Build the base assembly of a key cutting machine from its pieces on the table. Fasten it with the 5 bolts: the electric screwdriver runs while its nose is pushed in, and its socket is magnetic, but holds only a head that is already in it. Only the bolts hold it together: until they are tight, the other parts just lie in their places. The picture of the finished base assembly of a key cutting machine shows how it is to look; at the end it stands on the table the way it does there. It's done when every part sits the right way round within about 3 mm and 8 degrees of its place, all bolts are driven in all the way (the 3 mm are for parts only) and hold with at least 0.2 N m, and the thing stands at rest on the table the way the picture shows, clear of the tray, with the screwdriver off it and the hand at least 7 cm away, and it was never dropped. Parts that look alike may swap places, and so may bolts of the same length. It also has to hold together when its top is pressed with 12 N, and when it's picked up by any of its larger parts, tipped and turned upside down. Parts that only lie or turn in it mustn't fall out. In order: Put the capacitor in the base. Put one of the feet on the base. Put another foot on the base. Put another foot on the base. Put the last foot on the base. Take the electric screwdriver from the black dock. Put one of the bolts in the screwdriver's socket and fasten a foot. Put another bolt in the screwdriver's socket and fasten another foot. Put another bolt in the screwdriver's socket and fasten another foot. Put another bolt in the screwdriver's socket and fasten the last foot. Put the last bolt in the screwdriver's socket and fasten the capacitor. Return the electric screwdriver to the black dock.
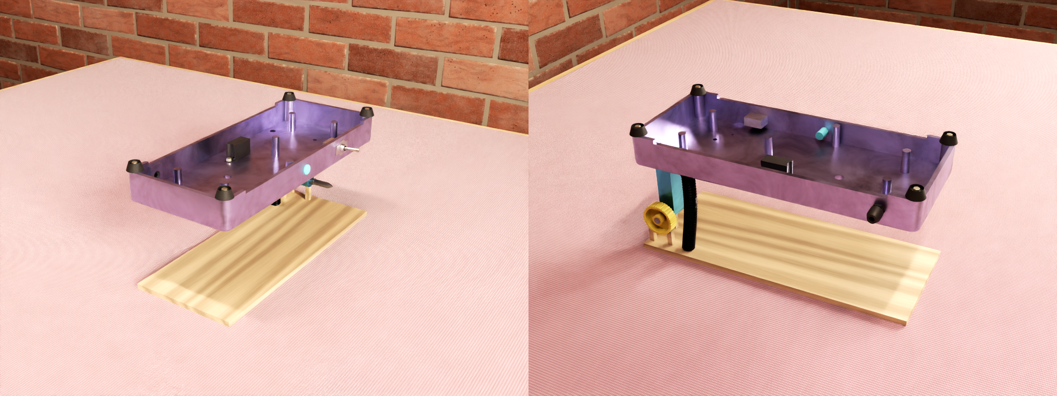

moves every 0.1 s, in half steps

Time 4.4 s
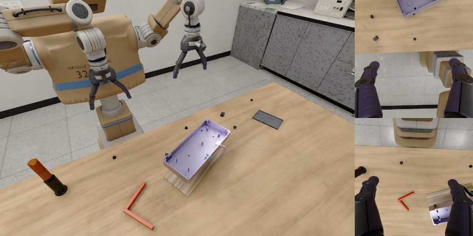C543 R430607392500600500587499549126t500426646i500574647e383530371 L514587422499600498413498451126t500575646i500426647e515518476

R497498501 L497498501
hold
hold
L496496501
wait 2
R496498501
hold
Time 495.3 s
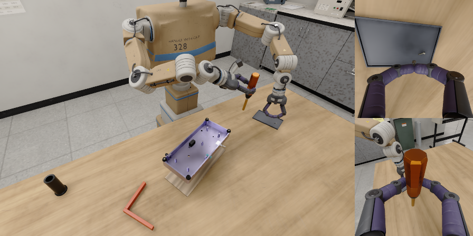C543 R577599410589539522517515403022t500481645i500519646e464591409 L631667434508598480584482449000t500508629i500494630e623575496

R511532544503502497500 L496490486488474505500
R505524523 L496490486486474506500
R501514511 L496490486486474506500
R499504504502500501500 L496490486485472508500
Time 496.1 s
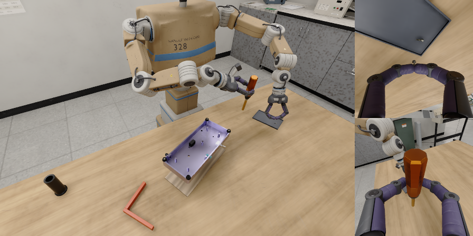C543 R580605416590538522516516403022t500481645i500519646e465597412 L630664427509593464598486489000t500508629i500494630e627578502

L495488484484472512500
L495488484484472512500
L497490484484472512500
L497488484484474512500
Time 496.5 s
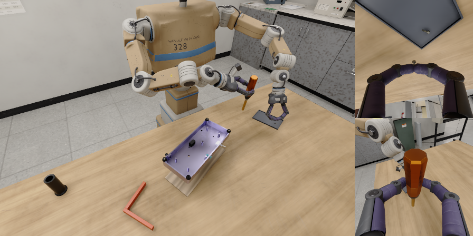C543 R580605416590538522517516403022t500481645i500519646e465597412 L630662422510589456599494510000t500508629i500494630e628581505

L494488486483474513500
L496490486483474513500
L494490486482476515500
L494488486482474517500
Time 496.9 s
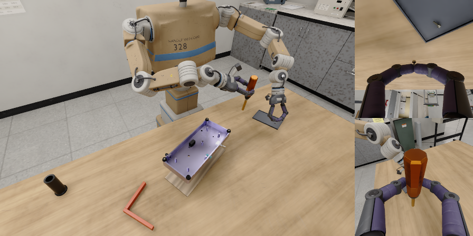C543 R580605416590538522517516403022t500481645i500519646e465597412 L629661418510585448596507528000t500508629i500494630e629584508

L494490487484474518500
L489490490484476518500
L487490494486476517500
L484490497486478518500
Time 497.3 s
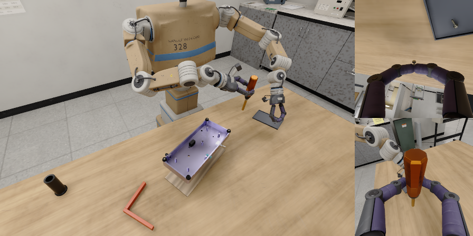C543 R580605416590538522517516403022t500481645i500519646e465597412 L627659416509580441587522543000t500508629i500494630e629588511

L486490498484478518500
L484492499484478518500
L483492501484480516500
L481492500484480516500
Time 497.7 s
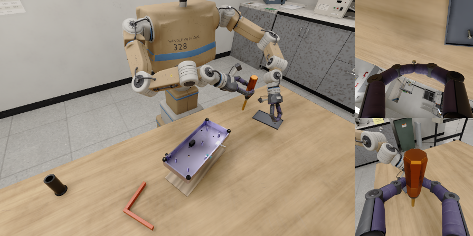C543 R580605416590538522517516403022t500481645i500519646e465597412 L625658415509574434576538553000t500508629i500494630e630591516

L481494500486482517500
L480494502486482518500
L480492504486484518500i500507496
L479492506486484518500
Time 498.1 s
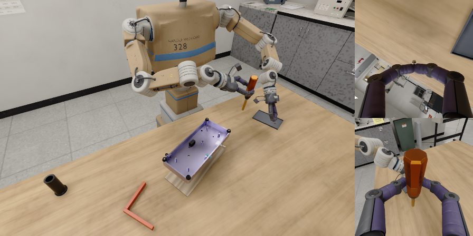C543 R580605416590538522517516403022t500481645i500519646e465597412 L621657415509569428562552558000t500508629i500494630e630595520

L479492506486484518500e498512512
L479494506486484518500
L480494504485484520500
L480494504485484520500
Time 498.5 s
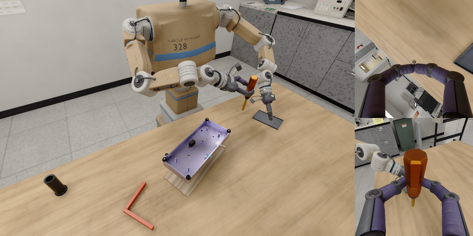C543 R580605416590538522517516403022t500481645i500519646e465597412 L617656416508563423547566559000t500508630i500494630e629598524

L480494504484482522500
L480492504484484522500
Ri500460477 L478492503484486522500
L477494505484486522500
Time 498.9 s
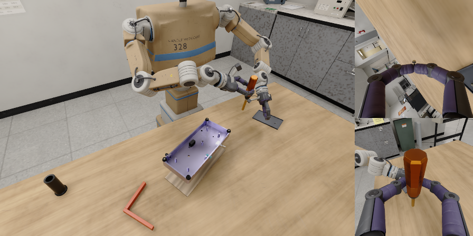C543 R580605416590538522517516403022t500481645i500519646e465597412 L614654416508556417529578556000t500508630i500494630e627603527

L475494505484486524500
L478494503484486524500
L478494503484486524500
L478492503484486524500
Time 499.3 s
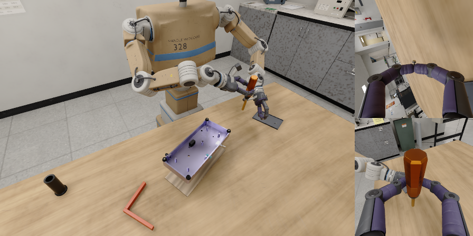C543 R580605416590538522517516403022t500481645i500519646e465597412 L610654417507548413508587549000t500508630i500494630e625608531

L477492505486488525500
L478492503486488525500
L478494503484490524500
L478494503483490526500
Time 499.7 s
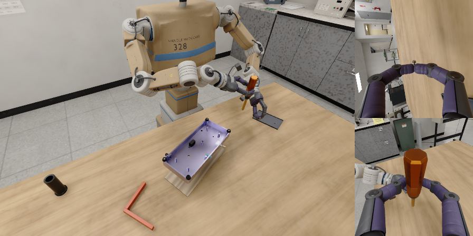C543 R580605416590538522517516403022t500481645i500519646e465597412 L606652417506540409488591539000t500508630i500494630e621613533

L480494504485490527500e484518503
L477494505485490527500
L475492505483490526500
L475492505483490528500
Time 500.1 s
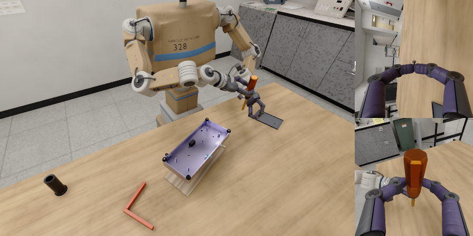C543 R580605416590538522517516403022t500481645i500519646e465597412 L602651418506532405468590528000t500508630i500494630e617617535

L475494505481492532500
L476494503483492532500
L476494503483494532500
L473492504481494532500
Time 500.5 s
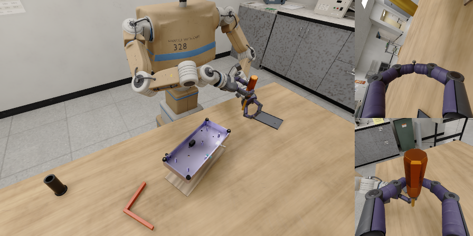C543 R580605416590538522517516403022t500481645i500519646e465597412 L597650418505522403446583516000t500508630i500494630e612622537

L473492506481494534500
L473492506483496534500
L473492504482496536500e473516498
L473492504480496536500
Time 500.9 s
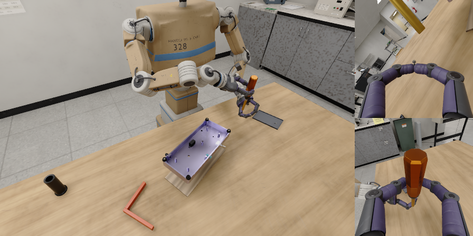C543 R580605416590538522517516403022t500481645i500519646e465597412 L593649419505510401426568504000t500508630i500494630e606626538

L472494503480498536500
L471492505479500538500
L471490505479502539500
L473492504481502538500
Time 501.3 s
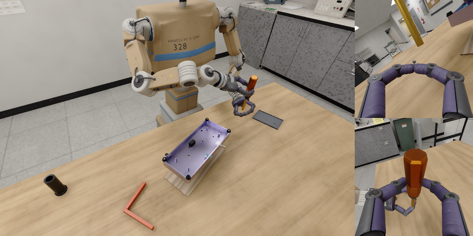C543 R580605416590538522517516403022t500481645i500519646e465597412 L587648420504498400411545495000t500507629i500495630e599630539

L473492504482502536500
L484494503489502522500
L493496502
hold
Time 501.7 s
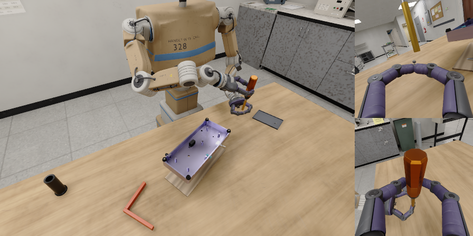C543 R579605416590538522517516403022t500481645i500519646e465597412 L584647421504490401404529494000t500507629i500495630e594632539

hold
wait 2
L495496503496500505500
L485494501490502518500
L479494501487504527500
